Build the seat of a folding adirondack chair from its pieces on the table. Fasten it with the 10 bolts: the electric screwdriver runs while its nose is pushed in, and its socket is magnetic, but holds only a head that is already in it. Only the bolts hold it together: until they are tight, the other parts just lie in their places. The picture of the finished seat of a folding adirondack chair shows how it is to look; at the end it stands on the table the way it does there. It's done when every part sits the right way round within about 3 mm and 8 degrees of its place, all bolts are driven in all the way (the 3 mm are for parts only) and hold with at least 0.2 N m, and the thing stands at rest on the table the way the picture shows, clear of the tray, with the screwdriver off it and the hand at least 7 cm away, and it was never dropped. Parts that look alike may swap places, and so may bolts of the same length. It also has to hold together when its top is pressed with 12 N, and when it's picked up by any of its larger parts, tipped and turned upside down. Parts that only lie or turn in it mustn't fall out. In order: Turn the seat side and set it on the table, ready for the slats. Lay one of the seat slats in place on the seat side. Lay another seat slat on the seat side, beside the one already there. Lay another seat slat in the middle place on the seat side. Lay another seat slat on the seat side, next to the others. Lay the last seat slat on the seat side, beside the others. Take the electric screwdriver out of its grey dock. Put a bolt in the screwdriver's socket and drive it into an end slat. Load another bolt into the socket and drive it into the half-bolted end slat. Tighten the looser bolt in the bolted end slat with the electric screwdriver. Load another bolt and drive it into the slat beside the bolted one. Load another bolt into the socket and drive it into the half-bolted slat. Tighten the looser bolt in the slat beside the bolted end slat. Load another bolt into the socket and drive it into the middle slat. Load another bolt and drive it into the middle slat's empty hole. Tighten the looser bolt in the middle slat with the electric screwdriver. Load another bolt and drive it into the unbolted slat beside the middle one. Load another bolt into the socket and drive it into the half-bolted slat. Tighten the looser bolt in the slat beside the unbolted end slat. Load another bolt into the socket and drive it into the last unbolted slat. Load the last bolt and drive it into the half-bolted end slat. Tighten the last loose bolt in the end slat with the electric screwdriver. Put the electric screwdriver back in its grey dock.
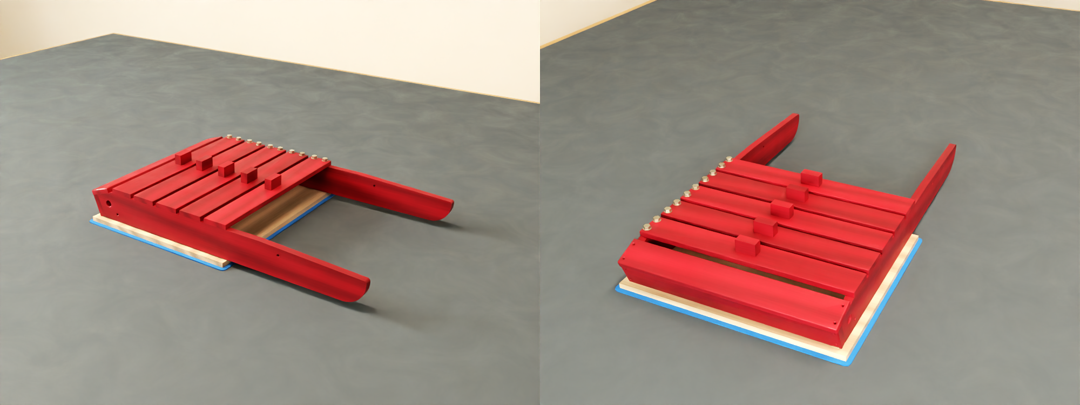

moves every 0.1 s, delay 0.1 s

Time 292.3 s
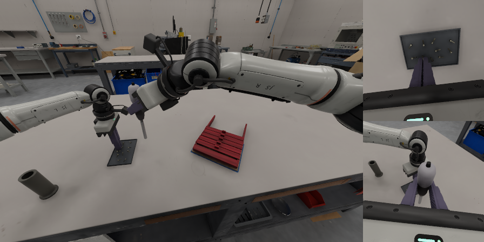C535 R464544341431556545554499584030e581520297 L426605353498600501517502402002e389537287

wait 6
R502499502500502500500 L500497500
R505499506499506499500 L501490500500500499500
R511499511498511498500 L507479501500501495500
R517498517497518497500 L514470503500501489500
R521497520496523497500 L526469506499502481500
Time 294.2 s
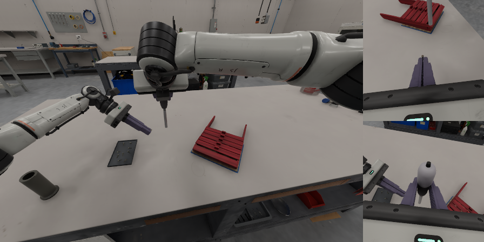C535 R485543359493562578599498510030e563506295 L466587361579561498502494400002e394551290

R519506515505519500500 L546496507503501473500
R513508511504513500500 L539497504502500481500
R507509506502507500500 L529498502501500489500
R503507502 L518498500501500495500
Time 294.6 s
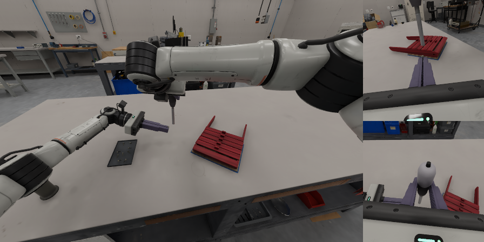C535 R493546366517557581598498481030e554507296 L486585364597524498499498400002e406565292

R501504501 L510500500
L505500499
R500500499
hold
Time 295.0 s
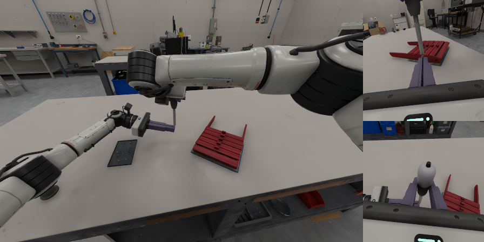C535 R494548367518556580598498479030e554508296 L491584364598520499499499400002e408567293

hold
hold
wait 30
R500500500
R500502499
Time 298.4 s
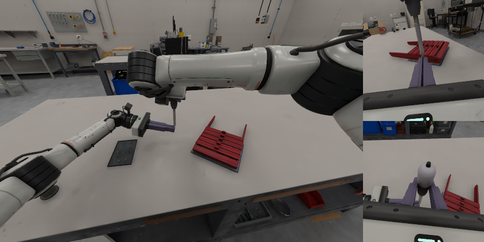C535 R494548366518557580598498479030e554508296 L491585364598520498499499400002e408567293

R499504499
R499504499
R499504500
hold
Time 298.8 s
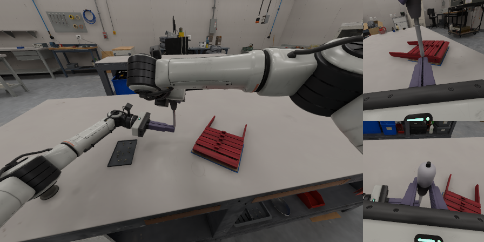C535 R493550366518556581598498479030e554509296 L491585364598520498499499400002e408567293

hold
R500501499
hold
R501501499
hold
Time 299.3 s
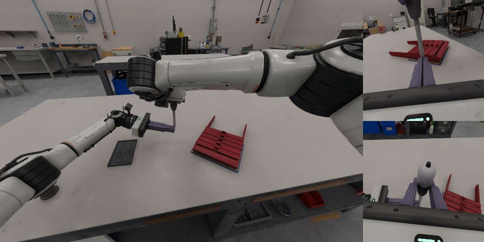C535 R493550366518556581598498479030e554509297 L491585364598521498499499400002e408567293

hold
R501502501
R500502501
hold
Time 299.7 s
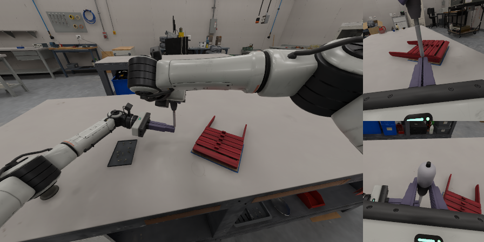C535 R493550366518556581598499479030e554509297 L491585364598521499499499400002e408567293

R498501500
R498501499 L500498500
R499502498
R500502498
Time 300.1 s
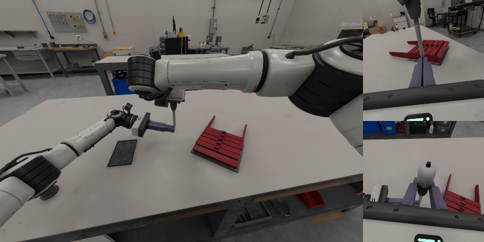C535 R493550366519556581598498479030e553509296 L491585364598521499499499400002e408566293

R501502498
R502502499
R502502500
R501502501
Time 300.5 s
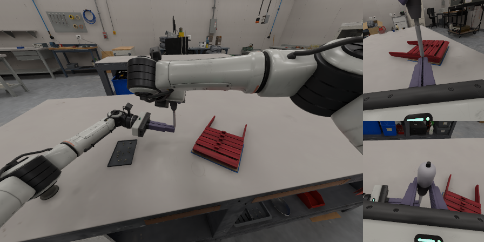C535 R493550366518556581598499479030e554509297 L491585364598521498499499400002e408566293

R500502502
R499502502
hold
hold
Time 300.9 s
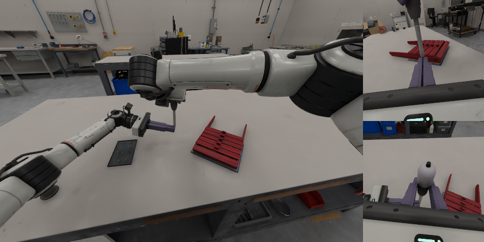C535 R493550367518557580598498479030e554509297 L491585364598521499499499400002e408566293

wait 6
R499502499
R499504498
R498506498
R498507499
